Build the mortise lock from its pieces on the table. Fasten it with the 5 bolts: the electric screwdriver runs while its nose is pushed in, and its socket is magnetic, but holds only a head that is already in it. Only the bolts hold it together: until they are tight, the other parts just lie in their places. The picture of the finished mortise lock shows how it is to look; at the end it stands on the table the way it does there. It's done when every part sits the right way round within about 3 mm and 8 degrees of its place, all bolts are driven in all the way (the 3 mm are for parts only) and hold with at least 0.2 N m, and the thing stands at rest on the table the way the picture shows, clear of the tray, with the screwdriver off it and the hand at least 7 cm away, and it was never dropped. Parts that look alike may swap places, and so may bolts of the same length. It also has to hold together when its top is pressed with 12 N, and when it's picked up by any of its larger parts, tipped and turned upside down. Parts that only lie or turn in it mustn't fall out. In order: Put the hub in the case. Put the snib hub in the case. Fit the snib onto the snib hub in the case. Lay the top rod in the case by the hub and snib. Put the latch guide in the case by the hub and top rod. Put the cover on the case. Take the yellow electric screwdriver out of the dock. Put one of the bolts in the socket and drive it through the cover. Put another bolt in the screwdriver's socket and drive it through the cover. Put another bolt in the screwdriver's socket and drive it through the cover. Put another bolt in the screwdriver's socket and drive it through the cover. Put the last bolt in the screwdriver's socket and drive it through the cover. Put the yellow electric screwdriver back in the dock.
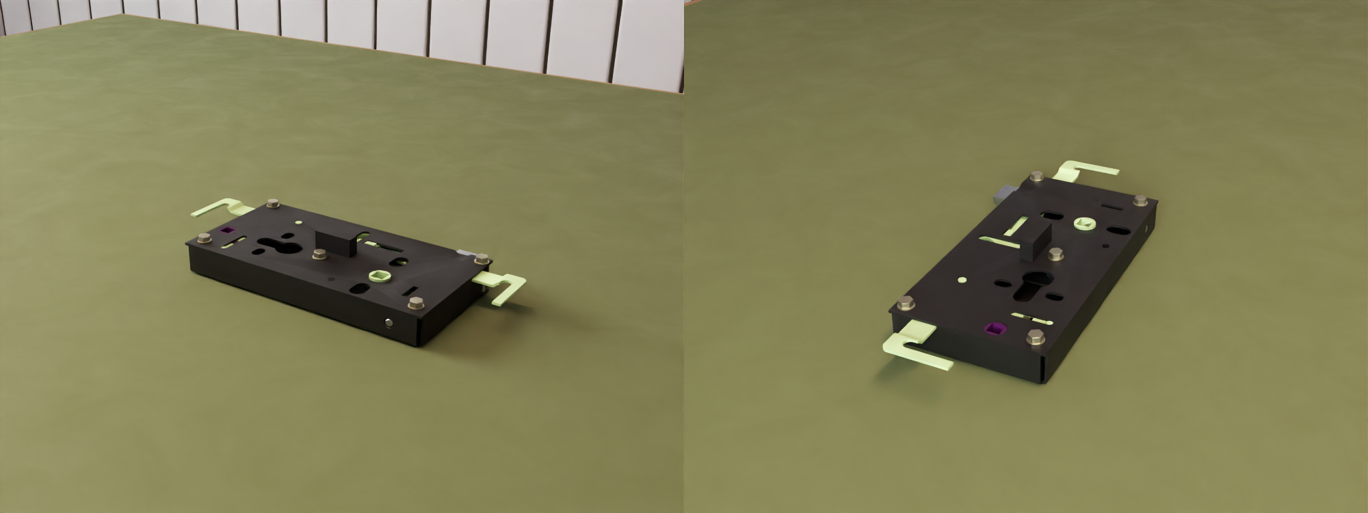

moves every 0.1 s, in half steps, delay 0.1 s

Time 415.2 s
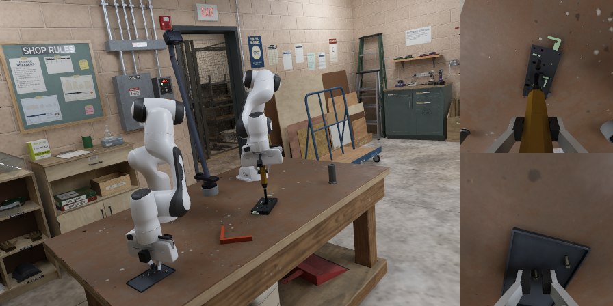C512 R411657522500600500590500456013e422522599 L525616641500600501401500517028e546507742

L500502500497494500500
L500500500499494498500
L500498500499496498500
L501498502
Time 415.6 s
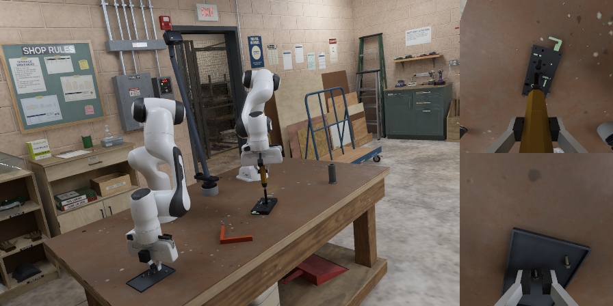C512 R411657522500600500590500456013e422522599 L525615641501600501401501513028e545506743

L501494502
L500490500
L500488500500498500500
hold
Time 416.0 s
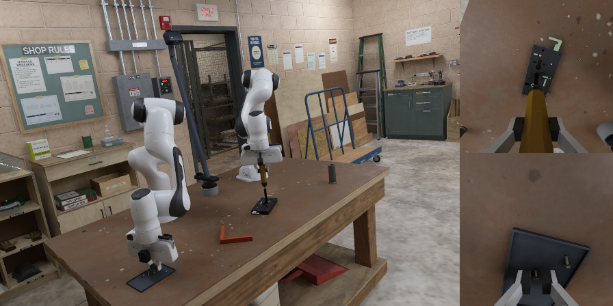C512 R411657522500600500590500456013e422522599 L525614641501600500401501513028e544506743

L500498500500500500500
hold
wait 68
R500502500
R500506500
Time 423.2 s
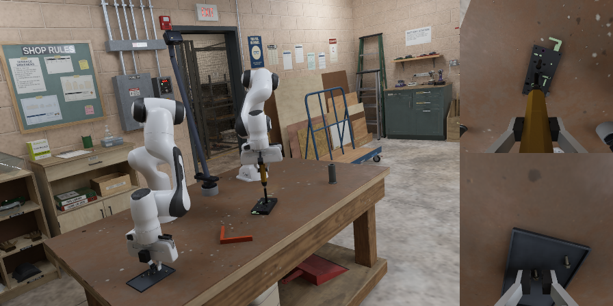C512 R411657522500600500590500456013e422522599 L525613641501600500401501512028e544505744

R498508501500498500500
R498506501
R500504500
R500504500
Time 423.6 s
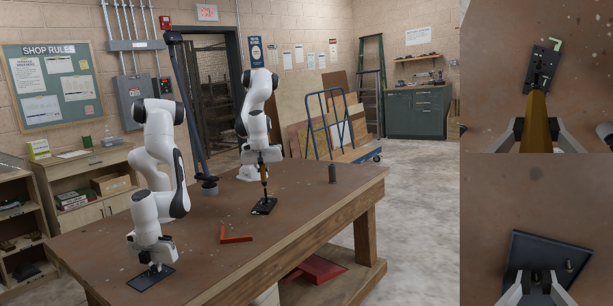C512 R411659522500600500590500457013e422523598 L525613641501600500401501512028e544505744

hold
R500502500
R500502500499500498497
R500502500500500500508
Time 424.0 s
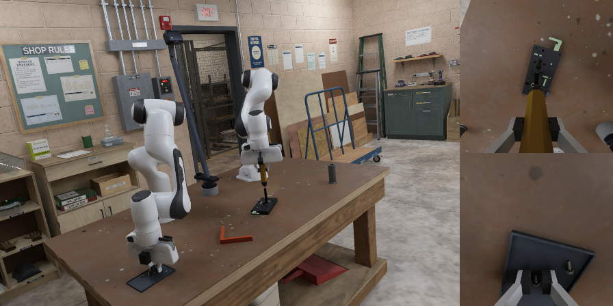C512 R411660522500600500590500457013e422523598 L525613641501600500401501512028e544505744

R500500500500500500500
R502500499 L500498500
R498500501500500500497
R500500500
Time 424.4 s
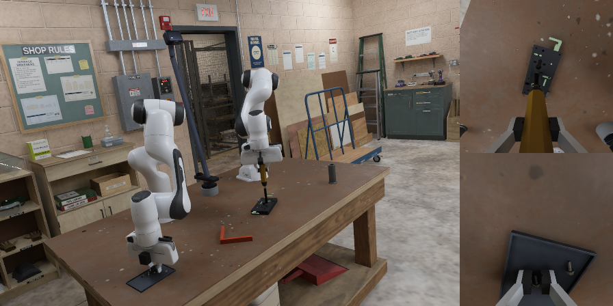C512 R410660522500600500590500457011e422523598 L525613641501600500401501512028e544505744

R500500500
hold
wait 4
R499502498
hold
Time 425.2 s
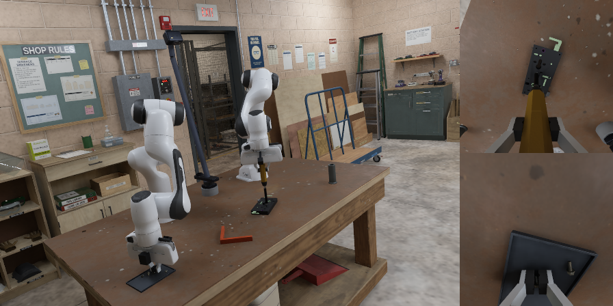C512 R410660522500600500590500457005e422523598 L525613641501600500401501512028e544505744

R498500497
R498500494
hold
R499502498
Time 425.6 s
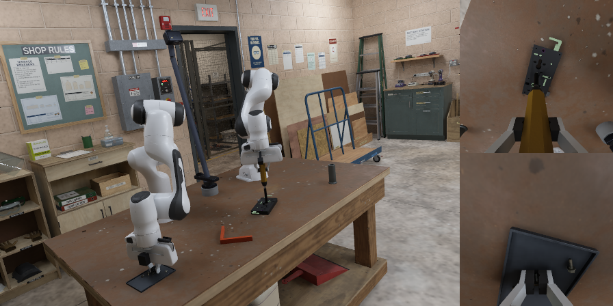C512 R410660521500600500590500457005e421524597 L525613641501600500401501512028e544505744

hold
R502502499
R502502499
hold
hold
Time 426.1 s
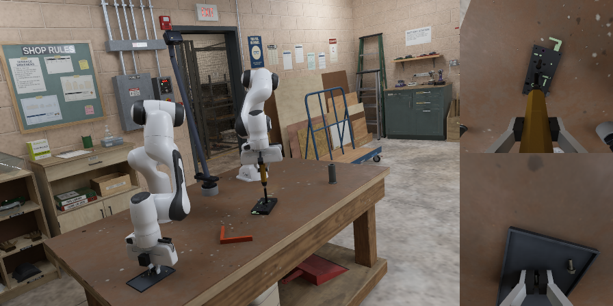C512 R410660521500600500590500457005e422524597 L525613641501600500401501512028e544505744

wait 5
R500500500500500500497
hold
hold
hold
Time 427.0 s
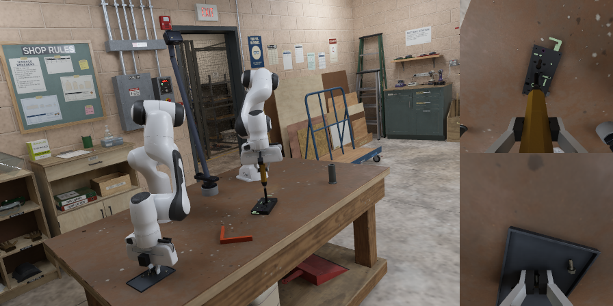C512 R410660521500600500590500457003e422524597 L525613641501600500401501512028e544505744

hold
hold
R500500500500500500508
hold
hold
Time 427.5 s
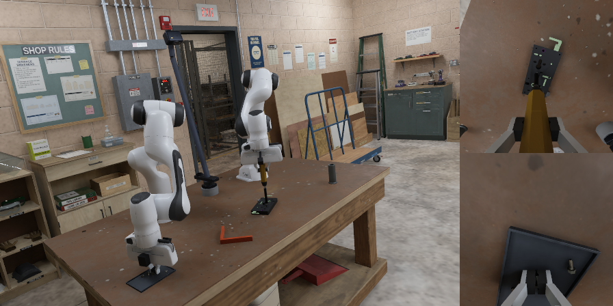C512 R410660521500600500590500457003e422524597 L525613641501600500401501512028e544505744

hold
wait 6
R500498500 L500494500
R500494500 L499490498
R500484500 L499482498
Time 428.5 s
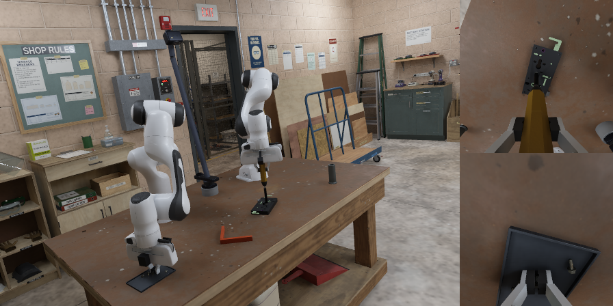C512 R410660521500600500590500457003e421524597 L525613641501600500401501512028e543505744

R501478502502502499500 L498474497
R509470509503510498500 L490462490
R515468518507520495500 L482456481
R530466528513532494500 L473450468
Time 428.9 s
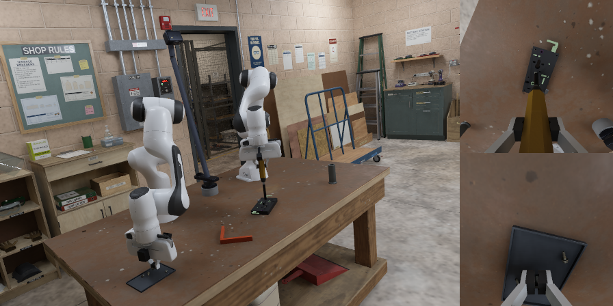C512 R412654523502600502586499450003e421520601 L523606639501600500401501512028e541504745

R539466538521544492500 L467446457
R552468549526554492500 L459446448
R558470555530562494500e507480531 L451448441
R563474558534566496500 L446452437
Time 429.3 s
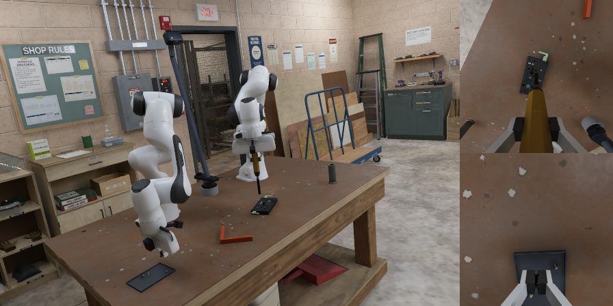C512 R422647533511598516560507421003e421514608 L514594628501600500401501512028e542507739

R563476558538566498500 L447454435
R561476560540564501500 L444458434
R561478560542562505500 L448466436
R563480561543562506500 L455480446
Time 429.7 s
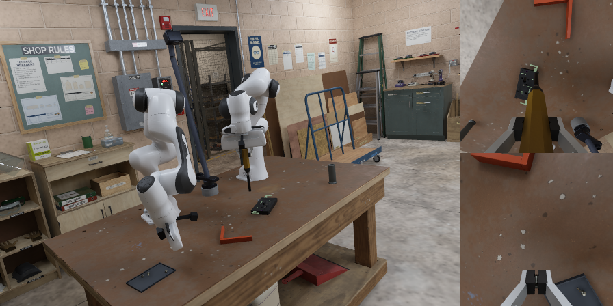C512 R433643544521592533522528407003e421512612 L504586616501600501401501512028e542513730

R561482560546560509500 L466490458
R563482561548556513500 L475500471
R561482560548554515500 L485508482
R563486558549554517500 L494510492500500500500
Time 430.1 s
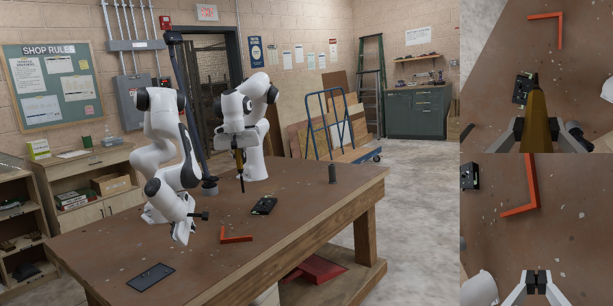C512 R448639558533579551473560425003e422511614 L497585608501600500401501513028e539521719

R563488558551552520500e521508502 L499508496
R563490558555548523500
R562492557554544525500
R561494560556542527500
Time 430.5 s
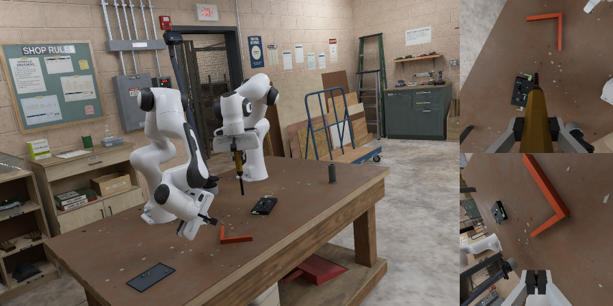C512 R461636571542563565440573468003e427513615 L497587607501600501401501512028e539521719

R563494558557540529500
R560496558558536530500
R560498558559532532500
R561500560560530533500
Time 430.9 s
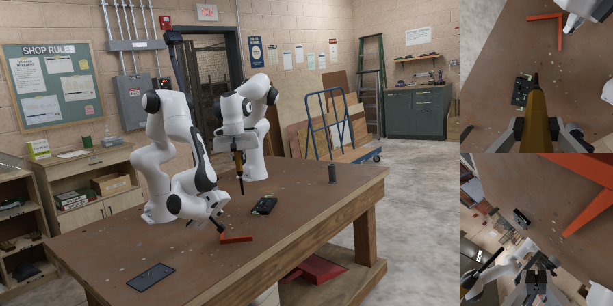C512 R474635583549544575421560516003e431516613 L497587607501600500401501512028e539521719

R561500560561526535500
R560500558561522535500
R559500556559518535500e535530495
R552500554548512530500
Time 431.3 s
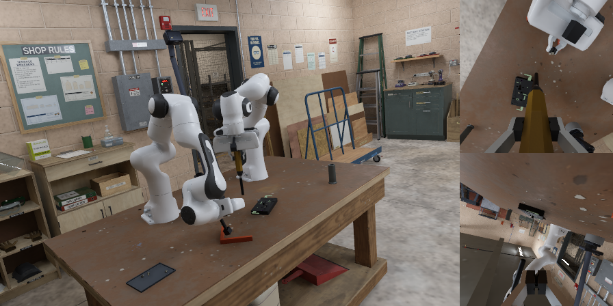C512 R486635594553525581416527547003e436520612 L497587607501600500401501512028e539521719

R547498550538508522500
R536496541525506514500
R525494532515504507500
R515494518507502503500
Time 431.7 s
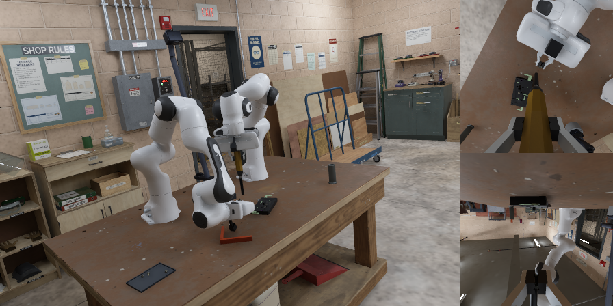C512 R495634605555513583417501555003e441523613 L497587607501600501401501512028e539521719

R510496510
R505498507
hold
hold
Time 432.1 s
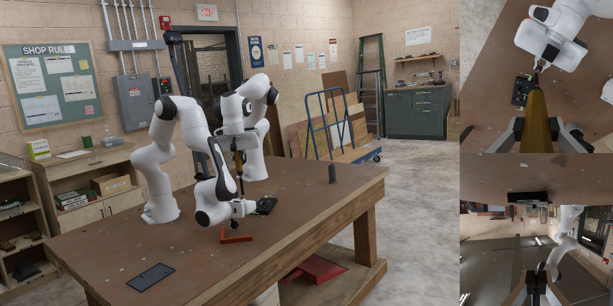C512 R496633606555512583417500555003e441523614 L497587607501600501401501512028e539521719

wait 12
R501500502
R503498505
R506496505
R506494505
